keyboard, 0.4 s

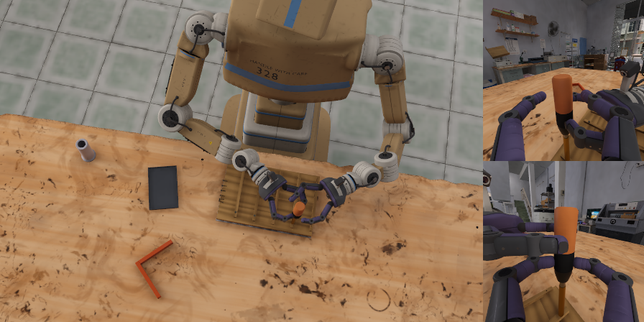R 206 1595 458, 67 -1 -74, -74 0 -67, 24, tips 0 -20 130, 0 20 130. L 205 1556 463, -88 0 -47, -47 0 88, 55, tips 0 36 146, 0 -36 146. Base. Camera 1742, 2 93 37, 100 -2 0

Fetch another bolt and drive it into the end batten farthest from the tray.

R> a9 s8 i4 l4 x15 L> d29 f1 w15
